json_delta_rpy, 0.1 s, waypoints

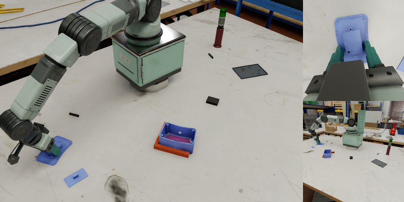R 128 -560 22, -18 33 -93, 87 49 0, 54. Camera 875 -688 816, -59 48 -65, 63 78 0

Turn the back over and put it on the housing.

{"arm": {"position": {"x": 0.6, "y": 0.7, "z": 0.7}, "grip": 0.11}}
